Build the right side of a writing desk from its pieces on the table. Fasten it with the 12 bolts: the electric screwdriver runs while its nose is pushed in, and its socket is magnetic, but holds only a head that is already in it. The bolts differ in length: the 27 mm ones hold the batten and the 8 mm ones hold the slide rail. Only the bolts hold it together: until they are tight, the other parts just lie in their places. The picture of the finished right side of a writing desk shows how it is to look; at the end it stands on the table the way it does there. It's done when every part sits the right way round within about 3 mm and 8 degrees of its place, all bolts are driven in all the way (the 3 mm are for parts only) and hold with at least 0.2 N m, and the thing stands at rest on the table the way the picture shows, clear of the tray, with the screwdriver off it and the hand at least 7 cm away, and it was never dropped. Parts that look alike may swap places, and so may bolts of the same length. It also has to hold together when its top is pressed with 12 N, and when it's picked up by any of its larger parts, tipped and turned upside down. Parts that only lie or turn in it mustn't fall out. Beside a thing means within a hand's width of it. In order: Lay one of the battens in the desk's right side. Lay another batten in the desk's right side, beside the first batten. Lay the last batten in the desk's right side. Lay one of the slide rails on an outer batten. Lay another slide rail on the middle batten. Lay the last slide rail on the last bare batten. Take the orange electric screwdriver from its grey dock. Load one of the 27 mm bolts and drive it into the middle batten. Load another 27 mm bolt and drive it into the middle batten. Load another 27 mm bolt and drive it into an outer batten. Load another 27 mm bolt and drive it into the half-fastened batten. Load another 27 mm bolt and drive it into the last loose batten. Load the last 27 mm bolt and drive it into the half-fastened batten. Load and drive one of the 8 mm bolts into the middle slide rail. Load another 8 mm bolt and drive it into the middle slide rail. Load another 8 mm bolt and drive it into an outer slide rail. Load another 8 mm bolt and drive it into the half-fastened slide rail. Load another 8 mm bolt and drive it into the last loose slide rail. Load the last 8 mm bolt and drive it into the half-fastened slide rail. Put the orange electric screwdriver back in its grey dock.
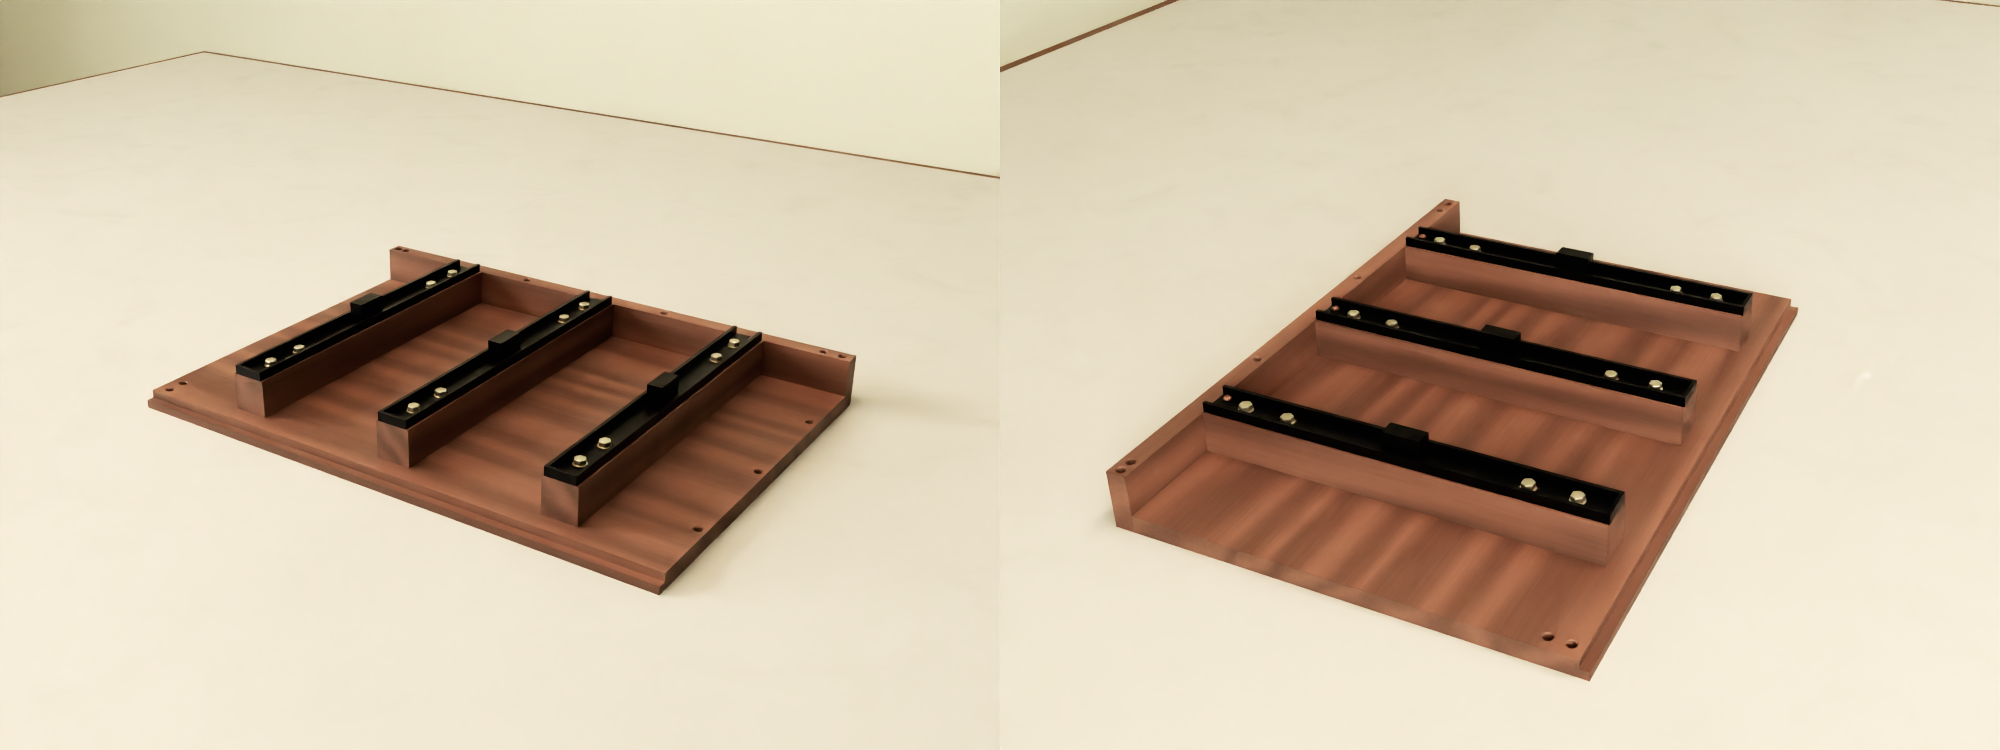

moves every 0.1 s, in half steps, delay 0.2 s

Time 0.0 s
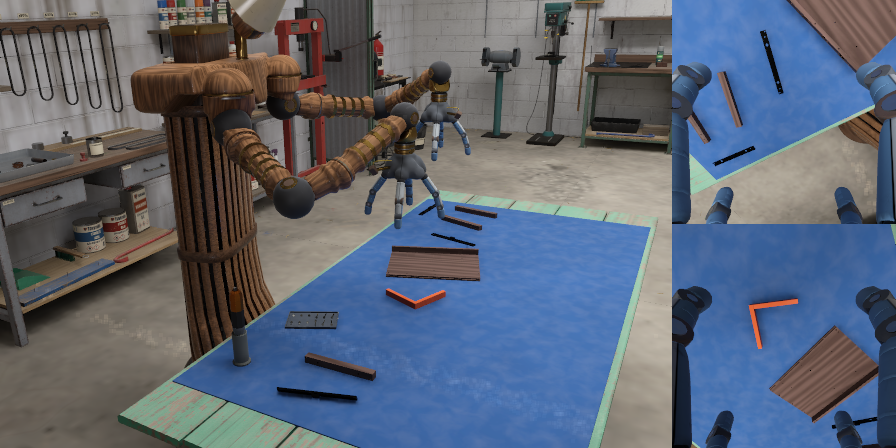C519 R546641689500600500526500597196t500390679i609500679m500609679r391500679e467610634 L591624816499600500474500403195t500610679i610500679m500390679r390500679e544596898

R498498501 L498498501
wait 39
B501500498
B504499488
B510498472
B516497456
B519496445
B521496441
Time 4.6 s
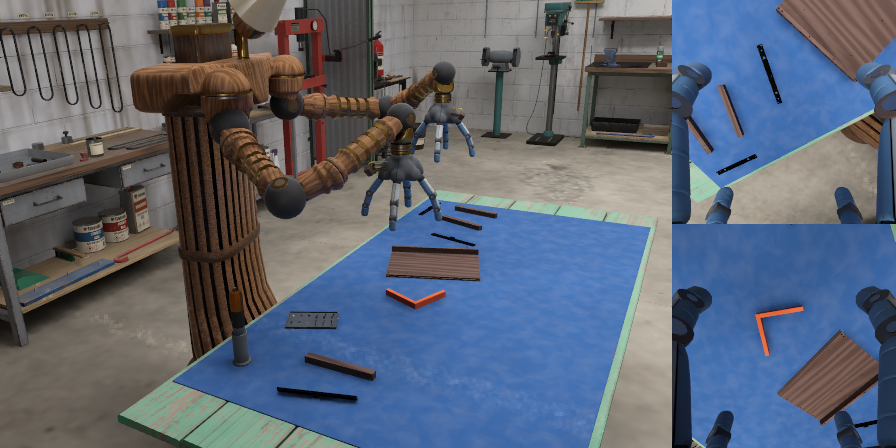C519 R542641681500600499532501595196t500390679i609500679m500609679r391500679e463610631 L595624805500600499468499405195t500610679i610500679m500390679r390500679e550597892

R494498499 B520496444
B516497453
L494496505 B510498468
hold
hold
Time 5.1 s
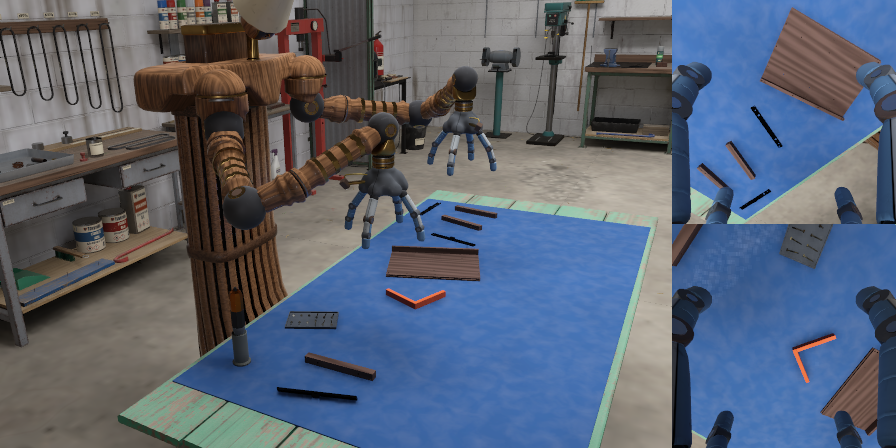C519 R527641650500600500550500586196t500390679i609500679m500609679r391500679e437610618 L603624761499600501450500414195t500610679i610500679m500390679r390500679e577596856

hold
hold
hold
hold
hold
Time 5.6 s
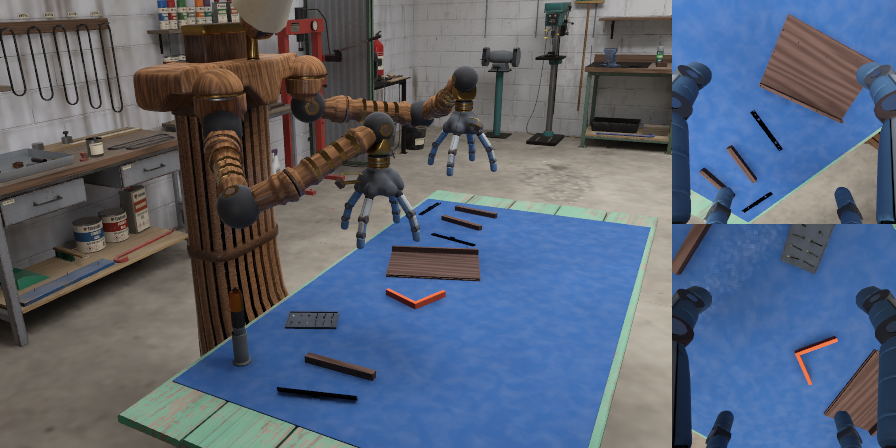C519 R525641650500600500551500586196t500390679i609500679m500609679r391500679e434610618 L602624760500600500449500414195t500610679i610500679m500390679r390500679e579596852

hold
hold
hold
hold
hold
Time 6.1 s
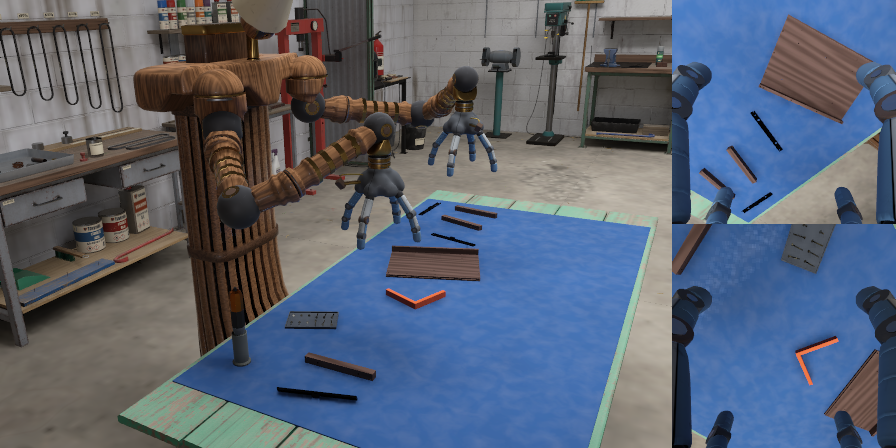C519 R525641650500600500551500586196t500390679i609500679m500609679r391500679e434610617 L602624760500600500449500414195t500610679i610500679m500390679r390500679e579596852

hold
Li502500499r498500499
Li510500496r490500496
Li517500492r483500492
Li523500487r477500487
Li523500486r477500486
Li519500487r481500487
